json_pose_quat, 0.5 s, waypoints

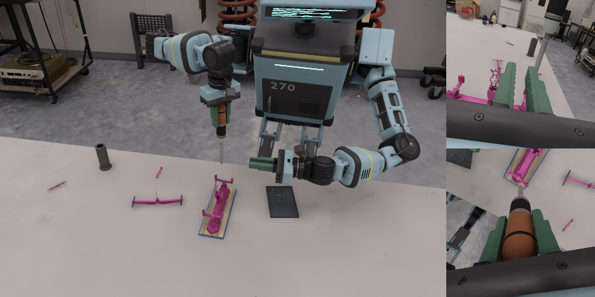R 486 -193 305, 0 1 -100, 74 -67 0, 30. L 520 -79 193, 8 -100 0, -100 -8 0, 14. Base. Camera 1336 51 861, -77 -22 -60, -27 96 0
{"right": {"position": [0.486, -0.193, 0.305], "rotation": [0.004, -0.914, -0.406, -0.004], "gripper": 0.030}, "left": {"position": [0.520, -0.079, 0.193], "rotation": [0.477, 0.521, -0.479, 0.521], "gripper": 0.014}, "base": [0.000, 0.000, 0.000]}

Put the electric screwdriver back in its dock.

{"right": {"position": [0.486, -0.196, 0.305], "rotation": [0.005, -0.914, -0.406, -0.005], "gripper": 0.000}, "left": {"position": [0.520, -0.082, 0.192], "rotation": [0.477, 0.521, -0.480, 0.520]}, "base": [0.007, -0.062, -0.070]}
